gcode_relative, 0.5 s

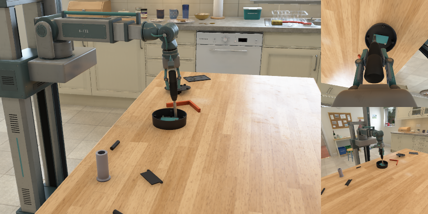R 611 -38 191, 7 7 -100, -96 -27 -9, 33. Base. Camera 947 -1537 674, -24 90 -36, 97 25 -2

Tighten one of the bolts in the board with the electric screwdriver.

G91 G1 X-0.1 Y-0.5 Z-3.5 A0.0 B0.0 C0.0 S23.2
